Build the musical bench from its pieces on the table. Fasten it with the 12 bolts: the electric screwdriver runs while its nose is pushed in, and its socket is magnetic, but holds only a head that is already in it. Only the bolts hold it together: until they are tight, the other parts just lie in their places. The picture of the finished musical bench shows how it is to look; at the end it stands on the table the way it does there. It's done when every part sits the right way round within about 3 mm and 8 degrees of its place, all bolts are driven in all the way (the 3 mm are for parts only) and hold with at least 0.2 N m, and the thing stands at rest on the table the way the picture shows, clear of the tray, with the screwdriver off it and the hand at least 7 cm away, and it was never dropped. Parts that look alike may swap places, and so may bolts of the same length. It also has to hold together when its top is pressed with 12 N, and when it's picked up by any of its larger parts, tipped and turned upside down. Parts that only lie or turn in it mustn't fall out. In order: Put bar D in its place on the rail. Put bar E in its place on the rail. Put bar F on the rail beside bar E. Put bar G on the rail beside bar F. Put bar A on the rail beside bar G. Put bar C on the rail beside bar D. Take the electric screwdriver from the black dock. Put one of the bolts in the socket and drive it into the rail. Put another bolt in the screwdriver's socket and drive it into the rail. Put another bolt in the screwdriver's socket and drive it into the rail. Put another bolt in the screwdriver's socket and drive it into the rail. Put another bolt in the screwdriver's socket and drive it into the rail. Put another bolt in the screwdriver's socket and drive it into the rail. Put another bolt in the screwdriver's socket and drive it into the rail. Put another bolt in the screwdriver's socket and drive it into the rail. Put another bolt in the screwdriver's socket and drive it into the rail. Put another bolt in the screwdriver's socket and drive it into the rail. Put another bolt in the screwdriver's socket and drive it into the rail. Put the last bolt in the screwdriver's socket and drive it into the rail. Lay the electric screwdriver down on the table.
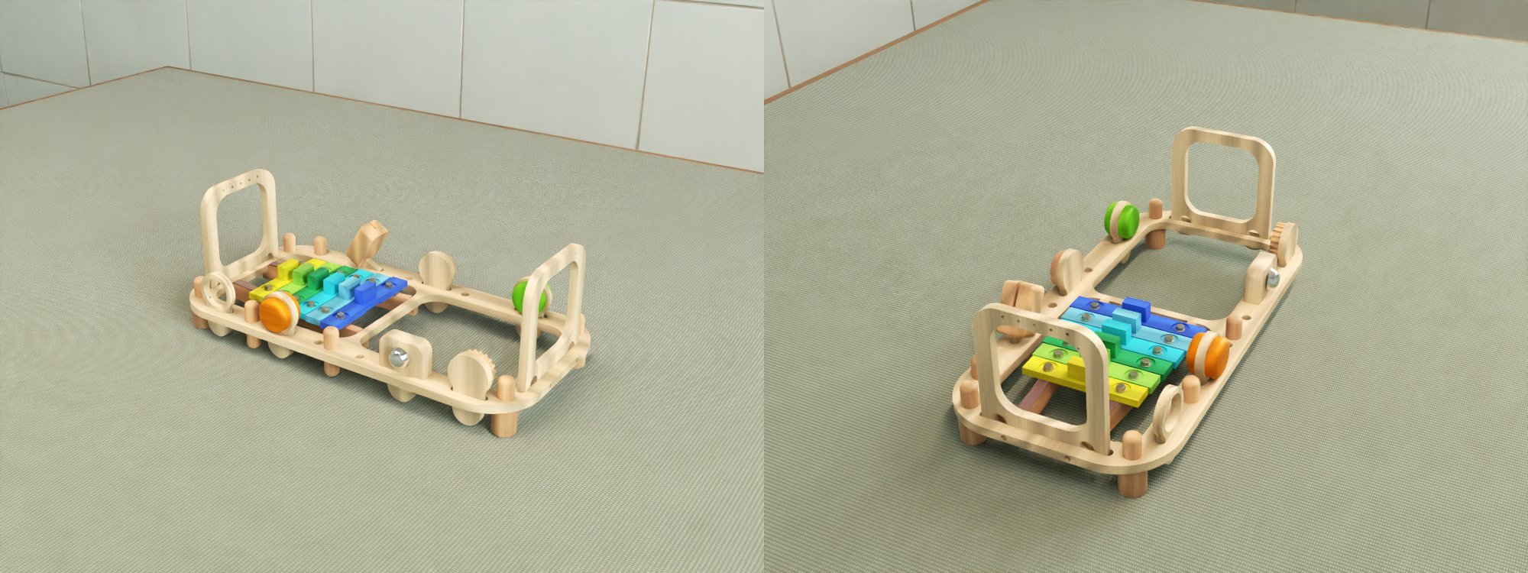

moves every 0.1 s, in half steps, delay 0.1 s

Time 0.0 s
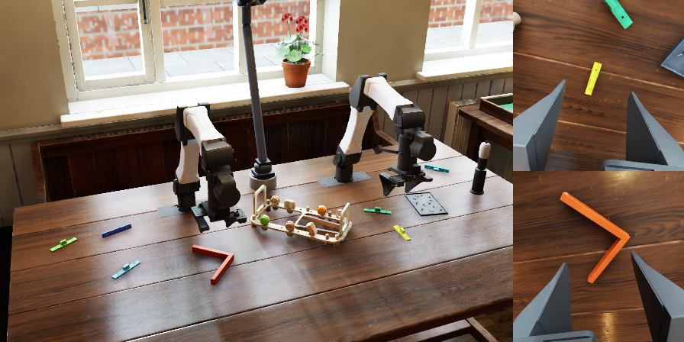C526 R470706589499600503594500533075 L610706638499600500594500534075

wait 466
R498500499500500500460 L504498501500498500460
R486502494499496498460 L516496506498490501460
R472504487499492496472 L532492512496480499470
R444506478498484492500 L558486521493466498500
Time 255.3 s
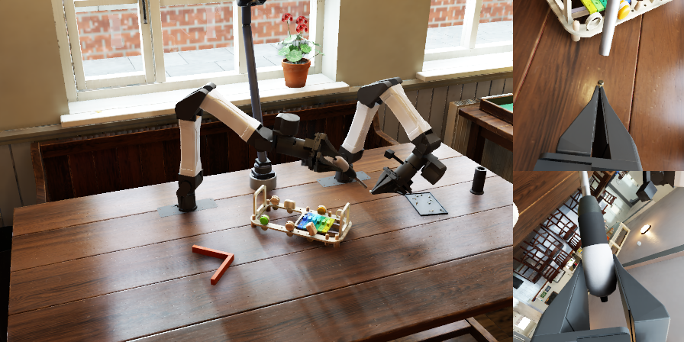C526 R567675636596509473526433570034 L592711650427566483462482591002

L488484493501498502500
hold
hold
hold
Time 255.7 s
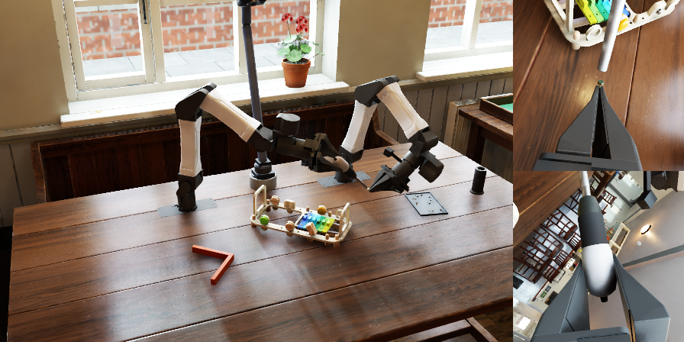C526 R567675636596510473526433570034 L591709649426565482461481590002

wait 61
L495492497501498502500
L492490494499498504500
L492490494
L494490493499498504500
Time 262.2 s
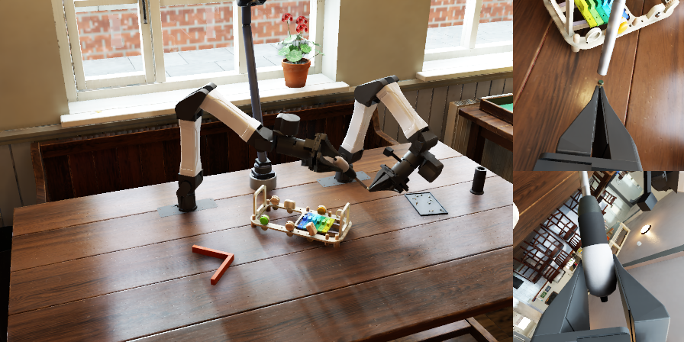C526 R567675636596510473526433570034 L590708648425564482461481590002

L494490493
L495490495
L495492495
R506444500 L495492495498500501500
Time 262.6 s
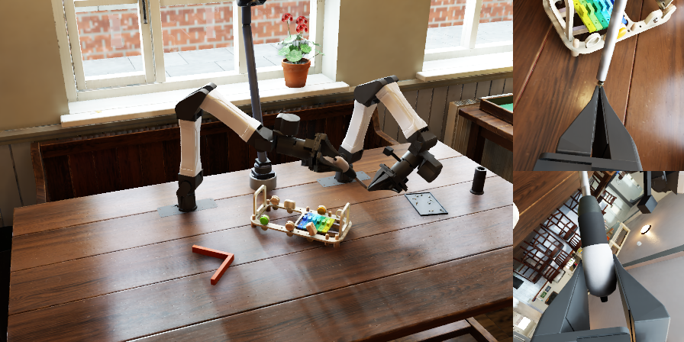C526 R567675636596510473526433570034 L589707648425563481461480590002

R507444502
R507448502 L497492497
R505450505497500482500 L497490497499498502500
R505452505 L495488497
R506454507500498484500
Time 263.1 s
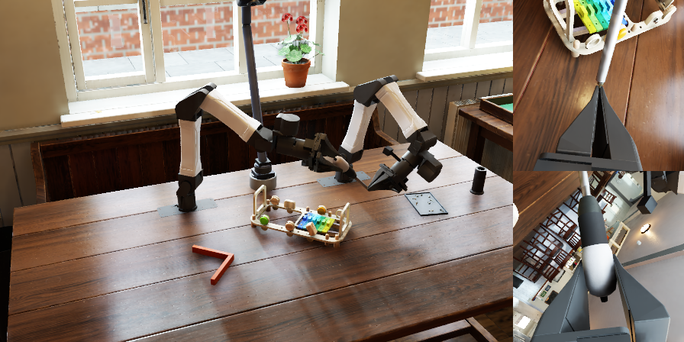C526 R567675636596509472526433570034 L589707647425563481460480590002

R508454508 L493490498497500505500
R509456510 L491490498
R509456510498496484500 L489490499
R509456510 L487490497498498507500
R510456512500496484500 L487490497497498505500
R509454510504500486500 L487490499499496496500
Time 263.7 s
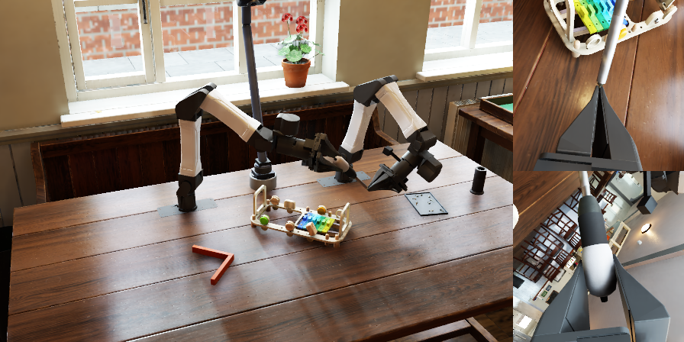C526 R567675636596509473526433569034 L589708647425563480460481590002

R508450508509504489500 L490490501498492484500
R509448510514510492500 L490490501495486474500
R509448510519514493500 L491488498491480469500
R511454511522518496500 L493488498485476477500
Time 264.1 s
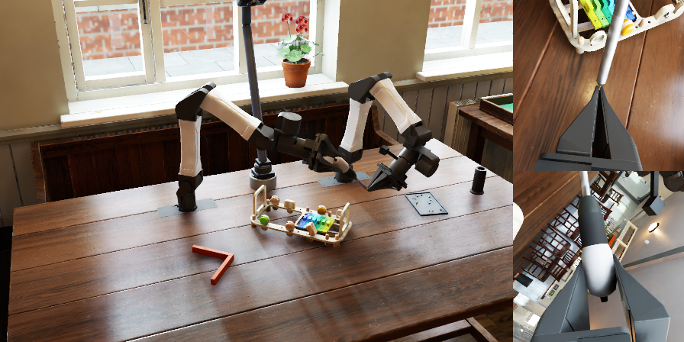C526 R567675636593515468533430563034 L589709648436573476454488588002

R513460509524518497500 L496490495479474485500
R513464511524518497500 L493492496476476490500
R515466510524518497500 L490494494476478490500
R518466512524518497500 L494492493475476490500
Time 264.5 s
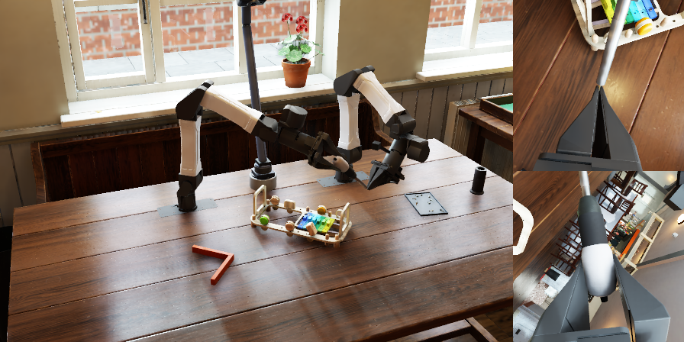C526 R567676636587526458546425548034 L589710647451578461441503581002

R518468512526518497500 L494492493475476490500
R518468512526518497500 L492490494473478491500
R518470512524518497500 L492488494473480493500
R518470512517512495500 L490484494478486496500
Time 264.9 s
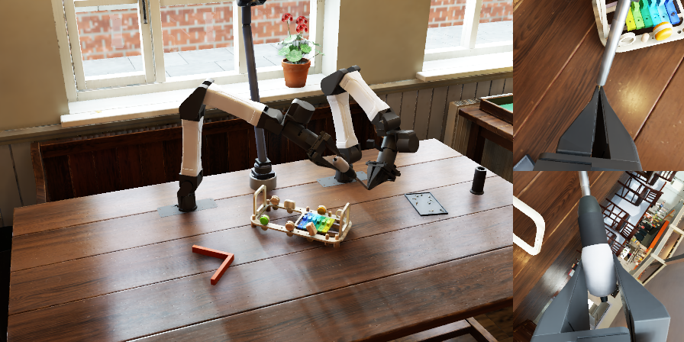C526 R567676635578538450557423530034 L590711647466576445430519569002

R515472510510506493500
R514466504505502488500 L490486494493500504500
R515460502500502485500 L493492498497502503497
R516456500500502484500 L496500501499500502500
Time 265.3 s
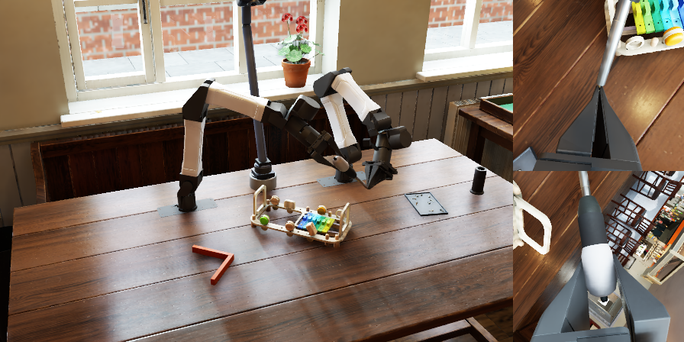C526 R567676635574543448560424522034 L590711647471575440427524564002

R515452496499502482500 L501506504501500504500
R515450496 L502510506501500504500
R516450500 L502512508
L504512507
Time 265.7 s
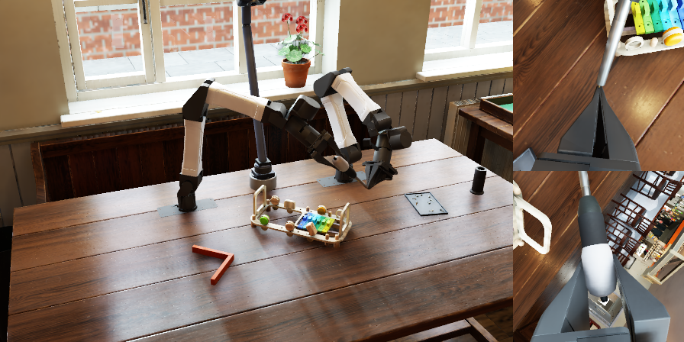C526 R567676635574543448561424522034 L590711647470574439427523564000

hold
hold
hold
hold
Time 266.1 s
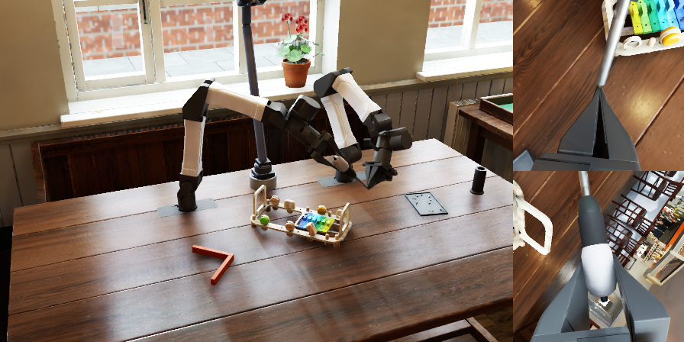C526 R567676635574544448561424522034 L590711648469573439427523564000

hold
hold
hold
hold
hold
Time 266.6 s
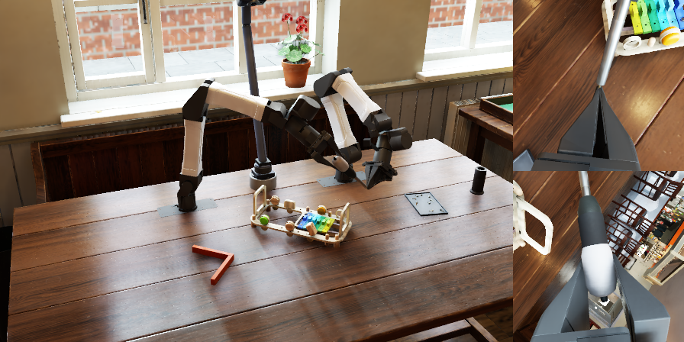C526 R567676635573544448561424522034 L590711648469573439427523564000

hold
hold
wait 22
R515444494 L505512505
R514442492494496477500 L508514506502498501500
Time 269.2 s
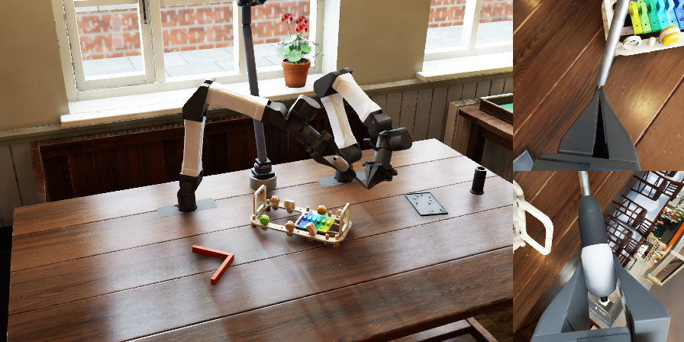C526 R567676635573544448561424522034 L590711648469573439427523565000

R514438490488488470500 L510518507
R513436488480480466500 L515520508502498499500
R509430487475474461500 L515520510
R505422488468470461500 L517520510501500498500
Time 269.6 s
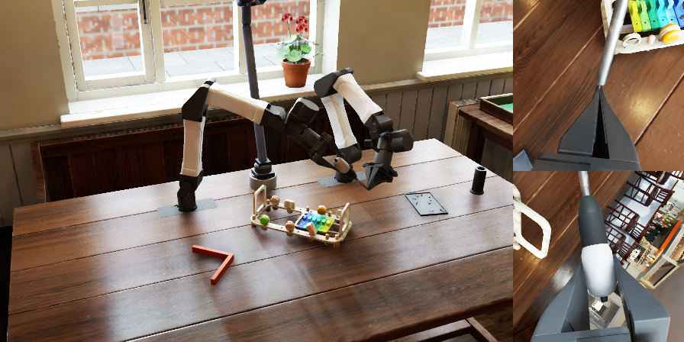C526 R568677635580538453555423532034 L590713649468572439427522565001

R502418491464472460500 L520522511503498497507
R498416494460474459500 L524526512505496496500
R495416497458476460500 L528528511507496496500
R493416496458480460500 L527524507514500498500
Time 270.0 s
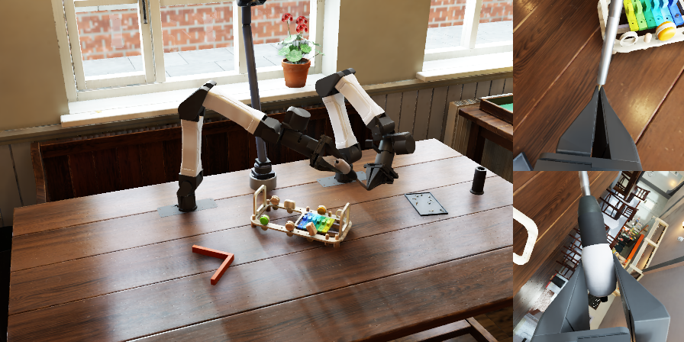C526 R568677636591523465539425553034 L590713650464569438428522566002

R491416496463484463500 L522518504521508502500
R496422499472488466500 L506502498523522508500
L501492496522528513500
L498490494523530516500
